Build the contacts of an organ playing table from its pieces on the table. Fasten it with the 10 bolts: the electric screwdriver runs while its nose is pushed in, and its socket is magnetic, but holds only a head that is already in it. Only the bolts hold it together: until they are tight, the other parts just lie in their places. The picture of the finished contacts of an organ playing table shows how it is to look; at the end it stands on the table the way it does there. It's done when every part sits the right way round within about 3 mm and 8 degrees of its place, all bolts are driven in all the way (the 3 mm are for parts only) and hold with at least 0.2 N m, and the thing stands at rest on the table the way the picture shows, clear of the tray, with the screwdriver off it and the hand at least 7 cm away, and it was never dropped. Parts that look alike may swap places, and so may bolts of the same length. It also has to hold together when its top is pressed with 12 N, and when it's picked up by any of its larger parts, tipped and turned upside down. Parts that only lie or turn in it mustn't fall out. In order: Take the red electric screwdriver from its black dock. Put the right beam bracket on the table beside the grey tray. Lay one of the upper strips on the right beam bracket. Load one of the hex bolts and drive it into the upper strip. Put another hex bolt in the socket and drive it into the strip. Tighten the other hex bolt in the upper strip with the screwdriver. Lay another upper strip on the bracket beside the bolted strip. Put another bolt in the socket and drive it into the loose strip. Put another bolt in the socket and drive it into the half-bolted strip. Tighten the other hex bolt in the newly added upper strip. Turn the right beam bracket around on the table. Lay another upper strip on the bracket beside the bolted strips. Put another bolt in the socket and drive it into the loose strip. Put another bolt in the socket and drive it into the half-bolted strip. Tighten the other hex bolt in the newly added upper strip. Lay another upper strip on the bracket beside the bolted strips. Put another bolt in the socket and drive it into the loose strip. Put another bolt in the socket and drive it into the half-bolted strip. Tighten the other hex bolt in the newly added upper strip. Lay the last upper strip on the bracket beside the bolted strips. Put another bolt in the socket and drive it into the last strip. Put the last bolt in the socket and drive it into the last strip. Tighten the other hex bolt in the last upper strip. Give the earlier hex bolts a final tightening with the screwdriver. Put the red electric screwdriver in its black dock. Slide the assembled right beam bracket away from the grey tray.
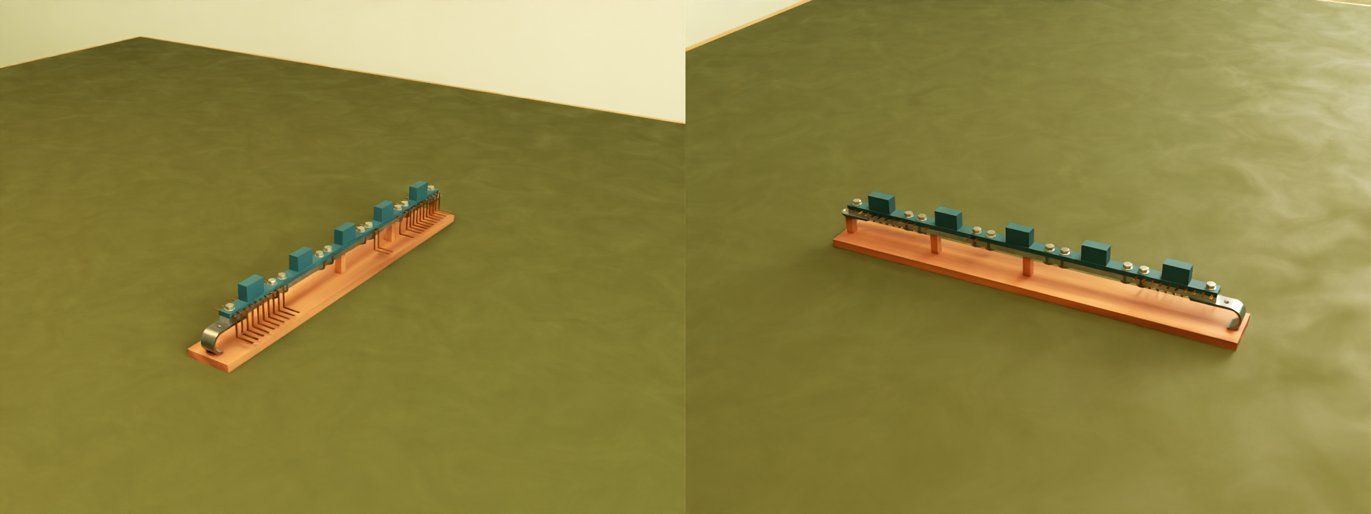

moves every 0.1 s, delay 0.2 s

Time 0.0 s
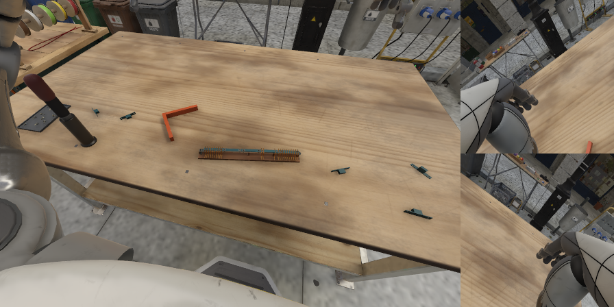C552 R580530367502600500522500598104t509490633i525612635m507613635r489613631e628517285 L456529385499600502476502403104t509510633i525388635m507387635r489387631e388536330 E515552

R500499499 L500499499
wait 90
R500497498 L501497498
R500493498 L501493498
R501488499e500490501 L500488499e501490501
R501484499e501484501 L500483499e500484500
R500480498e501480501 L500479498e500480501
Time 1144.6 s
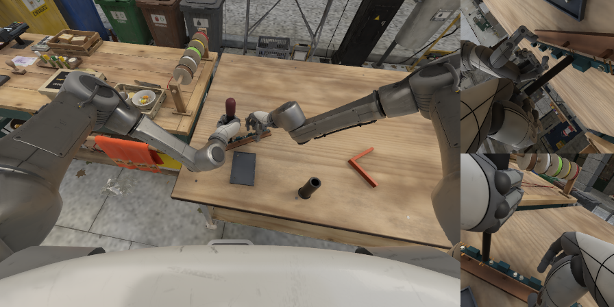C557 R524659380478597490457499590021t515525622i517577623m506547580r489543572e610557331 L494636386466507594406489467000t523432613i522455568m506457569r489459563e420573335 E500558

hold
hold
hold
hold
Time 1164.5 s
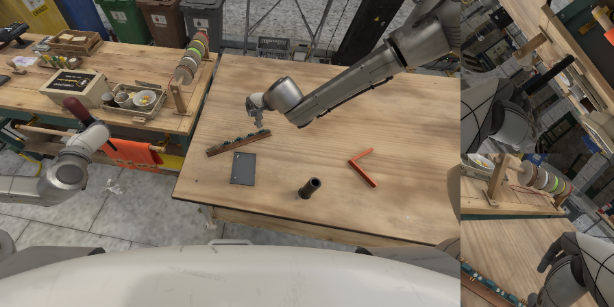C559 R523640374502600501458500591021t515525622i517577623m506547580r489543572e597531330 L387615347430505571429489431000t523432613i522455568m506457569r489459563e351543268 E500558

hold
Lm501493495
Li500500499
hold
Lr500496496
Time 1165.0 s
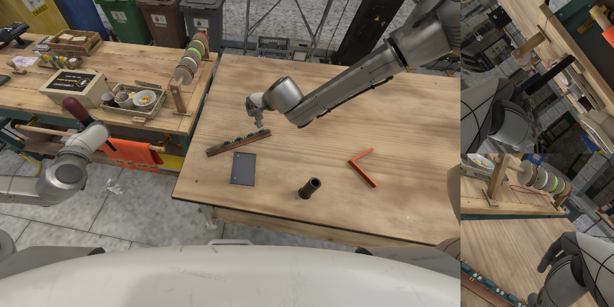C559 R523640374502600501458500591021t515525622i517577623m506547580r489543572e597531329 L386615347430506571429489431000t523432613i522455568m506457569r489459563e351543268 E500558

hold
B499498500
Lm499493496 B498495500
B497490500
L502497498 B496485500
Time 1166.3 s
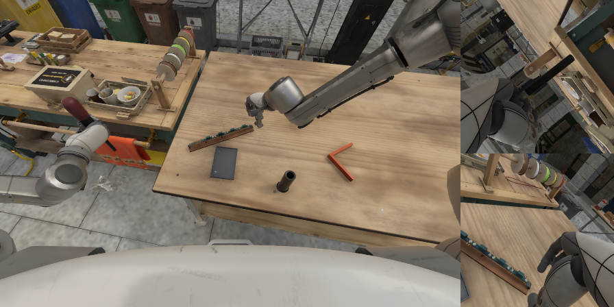C558 R524639379502600501459500591021t515525622i517577623m506547580r489543572e596529334 L387613353430506572428489431000t523432613i522455568m506457569r489459563e349541274 E500558

B483449500
B482446500
B481443500
B481440500
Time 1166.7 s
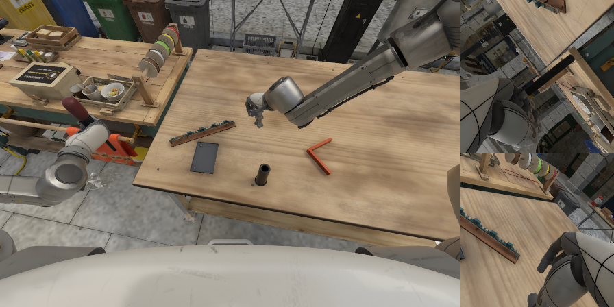C558 R530636376502600501459500591021t515525622i517577623m506547580r489543572e601527331 L393610350430506572428489431000t523432613i522455568m506457569r489459563e354538271 E500558

B480437500
B479435500
B478434500
B478432500
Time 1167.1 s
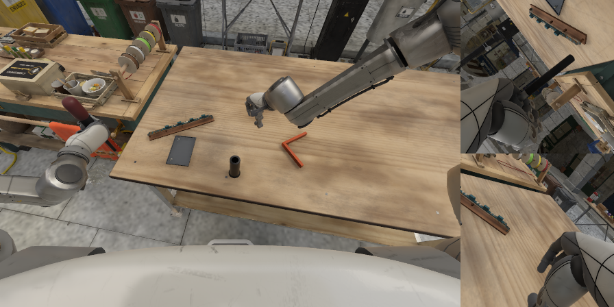C558 R523639373502600501459500591021t515525622i517577623m506547580r489543572e593529328 L386613347431506572428489431000t523432613i522455568m506457569r489459563e346541269 E500558

B478431500
B477430501
Lr500496496 B477429500
B477428500
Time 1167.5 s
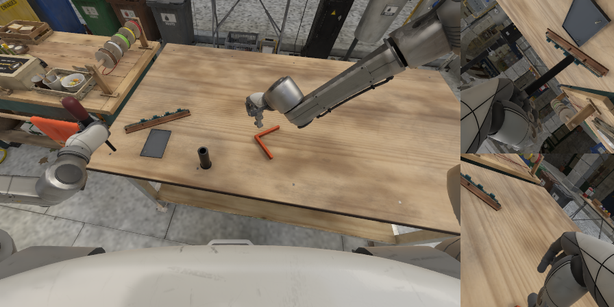C558 R525637376502600501458500591021t515525622i517577623m506547580r489543572e595527332 L388611349430505571429489431000t523432613i522455568m506457569r489459563e349539270 E500558

B477429500
B477429500
B477429500
B477430500
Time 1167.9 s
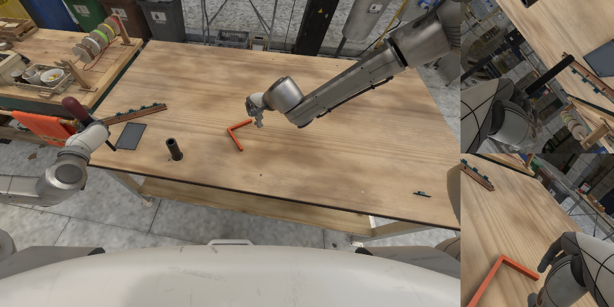C558 R526639371501600501459500591021t515525622i517577623m506547580r489543572e596529327 L390613345430505571428489431000t523432613i522455568m506457569r489459563e349541267 E500558

B477432500
B478434500
B479435500
B480437500
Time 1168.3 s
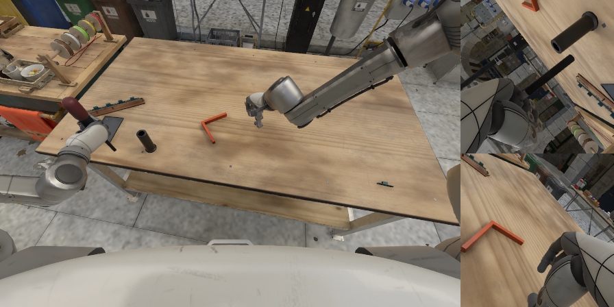C558 R526637372501600501459500591021t515525622i517577623m506547580r489543572e596528328 L390612346430505572428489431000t523432613i522455568m506457569r489459563e349540268 E500558

B480439500
Lr500497497 B481442500
B482445501
B483448500
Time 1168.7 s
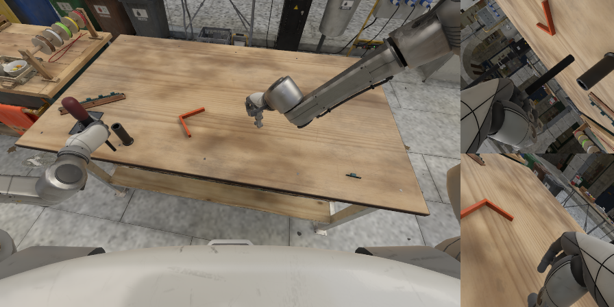C558 R523638373502600501459500591021t515525622i517577623m506547580r489543572e593529329 L386613347430505571429489431000t523432613i522455568m506457569r489459563e347541269 E500558

B484451500
Lm500493496 B485454500
B486458500
Lr499496497 B488462500
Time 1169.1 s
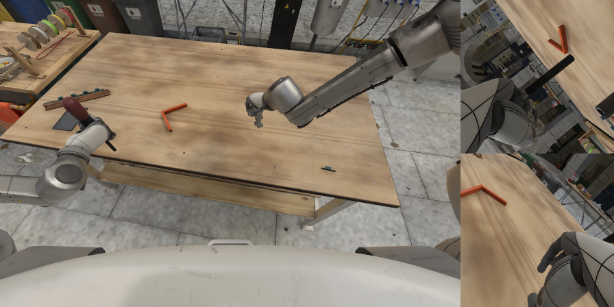C558 R524639374501600501458500591021t515525622i517577623m506547580r489543572e595530330 L387614347430505571429489431000t523432613i522455568m506457569r490459563e348542269 E500558

B489466500
B490470500
B492475500
B494480500
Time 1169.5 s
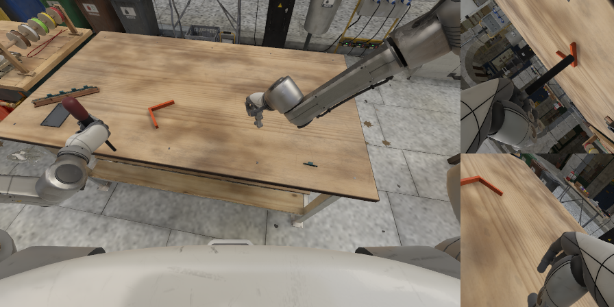C558 R527636374501600501459500591021t515525622i517577623m506547580r489543572e599527329 L390611348430505571428489431000t523432613i522455568m506457569r489459563e352539269 E500558

B495484500
B496488500
B498493500
hold
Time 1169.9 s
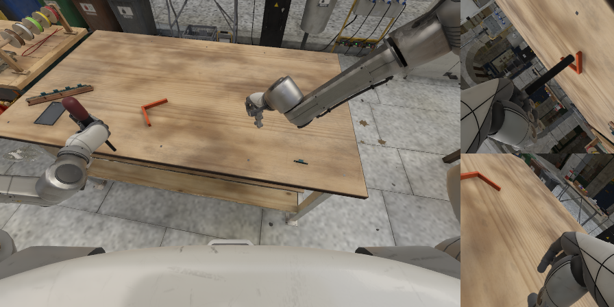C559 R520637373501600501458500591021t515525622i517577623m506547580r489543572e594528329 L384612345429505571429489430000t523432613i522455568m506457569r489459563e348540266 E500558

hold
hold
hold
Lr500497496
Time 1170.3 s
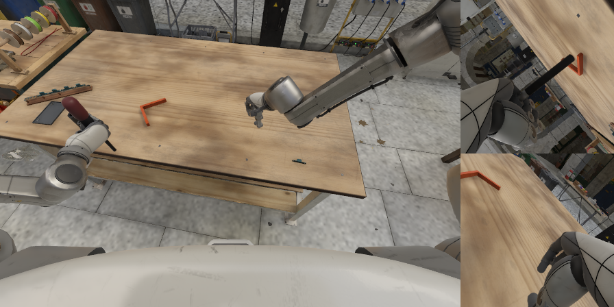C558 R523639375502600501459500591021t515525622i517577623m506547580r489543572e597530329 L386614349430506572428489431000t523432613i522455568m506457569r489459563e350541269 E500558

hold
hold
hold
Lm499493495
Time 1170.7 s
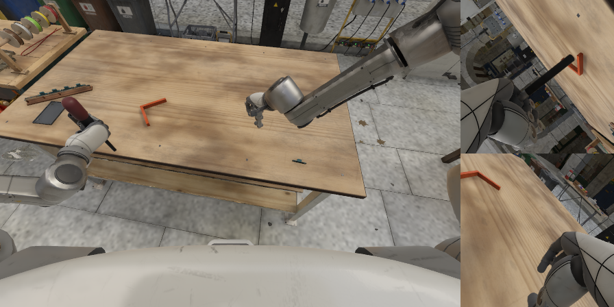C558 R523639374502600501459500591021t515525622i517577623m506547580r489543572e597530329 L386614349430505572428489431000t523432613i522455568m506457569r489459563e350541269 E500558

hold
hold
Lm500493495
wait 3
Lr499496497
hold
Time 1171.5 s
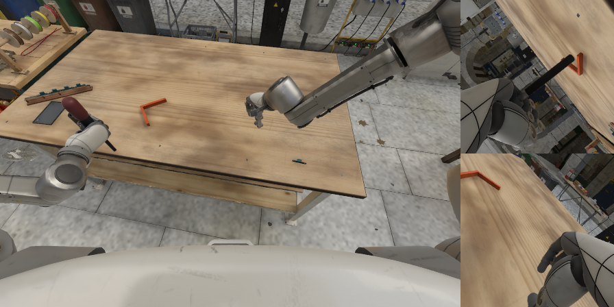C558 R523639375502600501459500591021t515525622i517577623m506547580r489543572e597530329 L386614349430506572428489431000t523432613i522455568m506457569r489459563e350541269 E500558

hold
hold
hold
hold
hold
hold
hold
hold
Lm500493496
hold
hold
hold
hold
hold
Lr500496496
hold
Lm500493495
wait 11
Li499500499
hold
hold
hold
hold
hold
Li500500499r499497496
hold
hold
hold
hold
R502499499500500501500t500502500i499499500
R507501497498500505500t500501500i499500500
R514503495496500510500t500503500i500497500m500500499r500500499
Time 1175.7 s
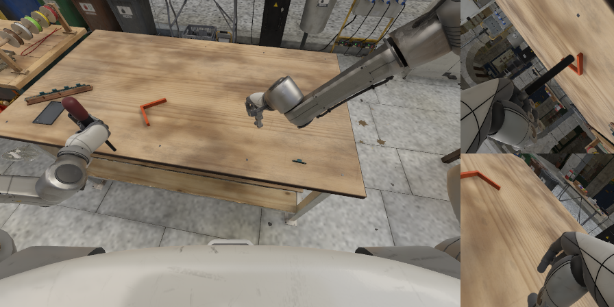C558 R523639375502600501459500591021t515525622i517577623m506547580r489543572e597530329 L386614349430506572428489431000t523432613i522455568m506457569r489460563e350541269 E500558

R525507492493500518500t500506499i501494499m500500496r500500497
R536511488490500525500t500506499 Lr500496497
R546515485489499528500t500506499i501494499m500500497r500500497 Li500500499
R550517483489498527500t500497501i500502501m500500504r500500502
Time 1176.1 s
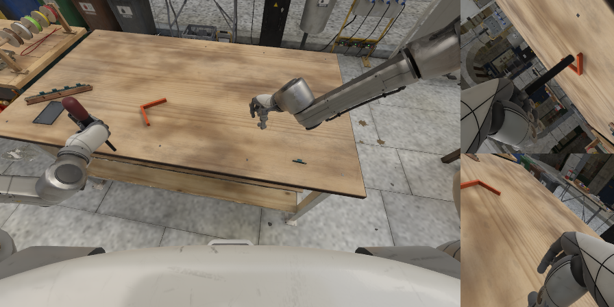C558 R528640373487599495459499591017t516528622i517574623m506547579r489543571e610536323 L387614349430506572428489431000t523432613i522455568m506457569r489460563e351541269 E500558

R550518482490493522500m500500502
R549519483492487517500m500500502
R545519484494479511500m500500501
R542519485496473506500m500500502
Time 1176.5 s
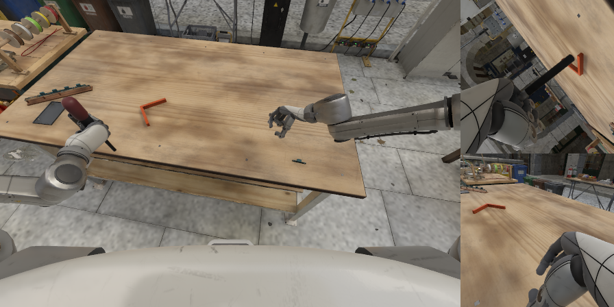C558 R545647365454586478455499589014t516529622i518573623m506547579r489543570e632556303 L386613349431505572428489431000t523432613i522455568m506457569r489459563e349541269 E500558

R539518486498469503500
R536519486499467501500
R531520487499467500500
R526520489499470499500
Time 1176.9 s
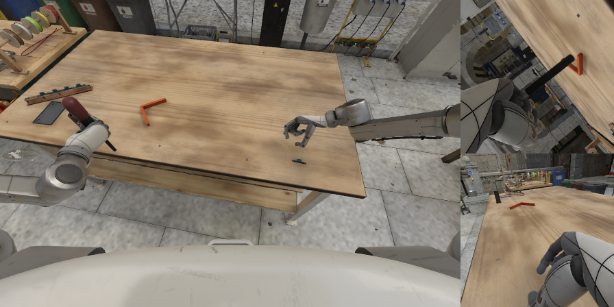C558 R564655358457579456426497567017t516527622i518574623m506547580r489543571e631562304 L386614349430506572428489431000t523432613i522455568m506457569r489459563e350542270 E500558

R517517492499478499500
R510512494499486499500
R504506496500493499500
hold
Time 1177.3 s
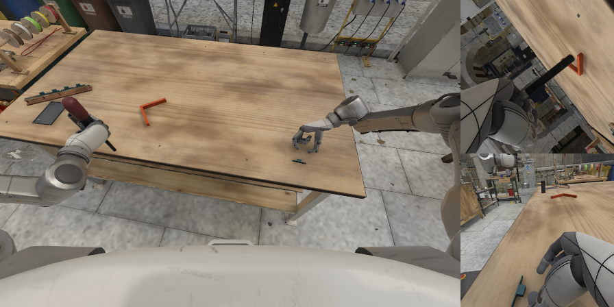C558 R576664353478579442405497532017t516527622i518574623m506547580r489543571e620571312 L386614349430506572428489431000t523432613i522455568m506457569r489459563e350541269 E500558

R500500499
hold
Li500500498
hold
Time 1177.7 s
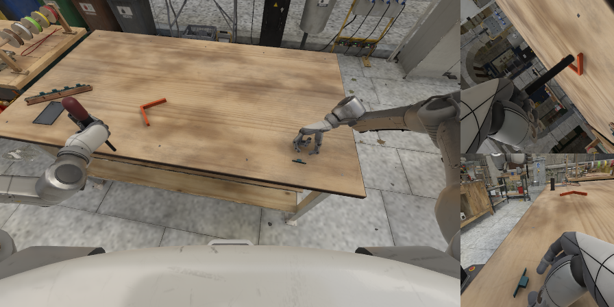C558 R578665352482579441403498526017t516527622i518574623m506547580r489543571e618572314 L386613348430505572428489431000t523432613i522455568m506457569r489459563e350541269 E500558

hold
hold
hold
hold
hold
Li500500499
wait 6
R500499498
R499500496
R497502493
R494504490500499500500
R492504489
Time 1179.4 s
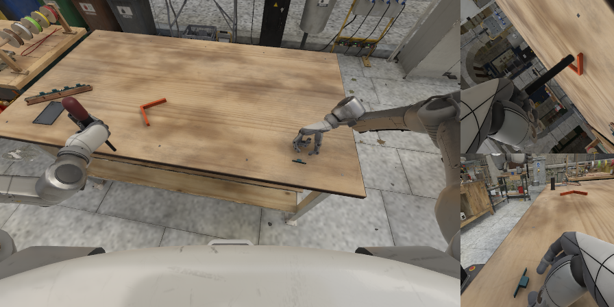C558 R577666352483579441403498526017t516527622i518574623m506547580r489543571e618572313 L386614349430505572428489431000t523432613i522455568m506457569r489459563e350541269 E500558

R492505489
R494505490500500501500
R496505492
R498504496
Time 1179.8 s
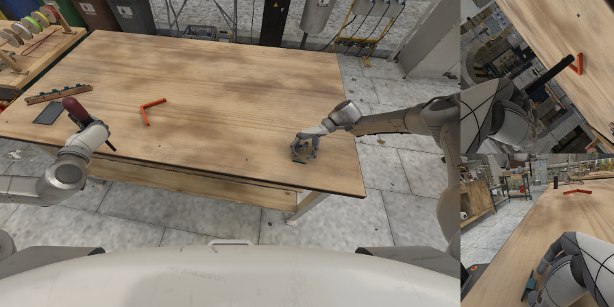C558 R574668348483579441403498525017t516527622i518574623m506547580r489543571e619572312 L386614349430505572428489431000t523432613i522455568m506457569r489459563e350541269 E500558

R499504498 Li499500499m500492496
R500503499
R500502499
Lr499497496
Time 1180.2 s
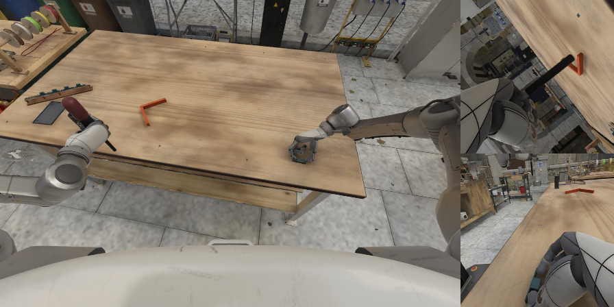C558 R573670346483579441403497525017t516527622i518574623m506547580r489543571e619574312 L386614349430505572428489431000t523432613i522455568m506457569r489459563e350541269 E500558

hold
R501500499500499500500t501503500i500497500
Rt501505500i500495500 Lm499493495
R500500499
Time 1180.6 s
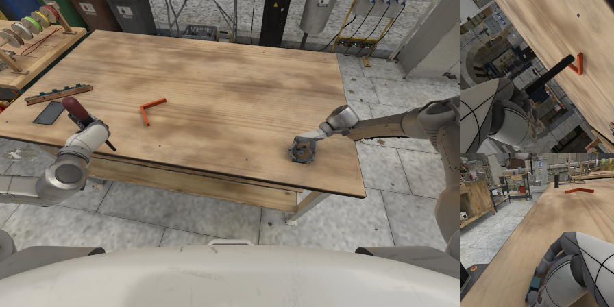C558 R573671346483579441403498525017t516527622i518574623m506547580r489543571e619574312 L386614349430505572428489431000t523432613i522455568m506456569r489459563e350541269 E500558

Rt501505500i500495500
Rt501505500i501495500
Ri501495500
Rt501505500i501495500 Li500501499
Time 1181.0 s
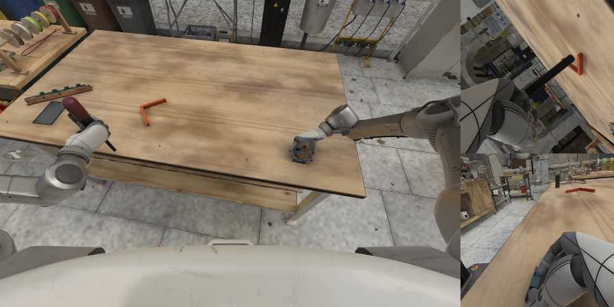C558 R573671346483579440403498524011t517532622i518570624m506547580r489543571e619574312 L386614349430505572428489431000t523432613i522455568m505457569r489459563e350541269 E500558

Rt500501500i500499500 Lm500493495
Rt500502499i500498498m500500498r500500499
Ri500498498m500500497r500500497 Lr500496496
Rt500503500i500496499m500500497
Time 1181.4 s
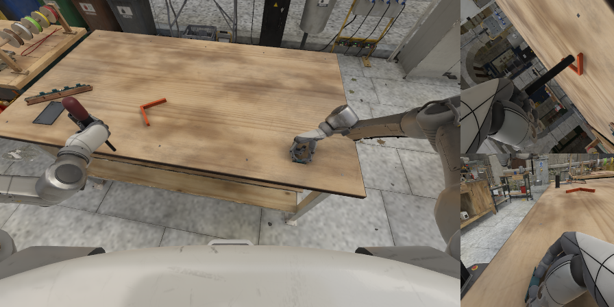C558 R573671346483579440403498524005t517535622i519566624m506547580r489543571e619575312 L386614349430505572428489431000t523432613i522455568m505457569r489459563e350541269 E500558

Rt500503500m500500497r500500497 Li500500498
Rr500501498 Lm500493496
Rm500501498
Rt500503499
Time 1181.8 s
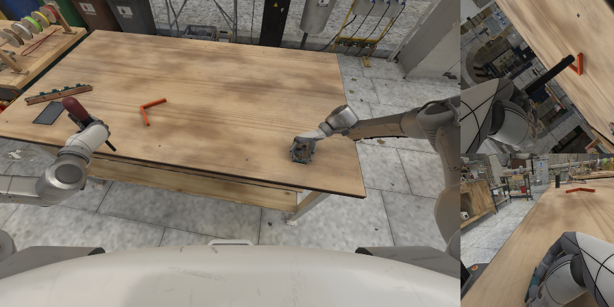C558 R573671346483579440403498524005t517535622i518565624m507547576r489543568e619575312 L386614349430505572428489431000t523432613i522455568m506457569r489459563e350541269 E500558

Li500500499
hold
Rt500503499
Rt500503499
Rt500503499
Rt500503499 Lm501493495
R500499498503500499500
R500498497508500498500
R500497496514500496500 Lr500496497
R500495495519501495500
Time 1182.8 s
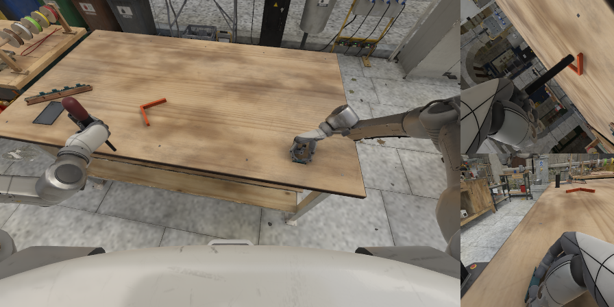C558 R573671346484581443403498524005t517535622i518565624m507548575r489544567e619574312 L386614349430505572428489431000t523432613i522455568m507457569r489459563e350541269 E500558

R500494495522500495500 Lm499493496
R499495495524500494500
R499496494525500494500
R499497494525500494500
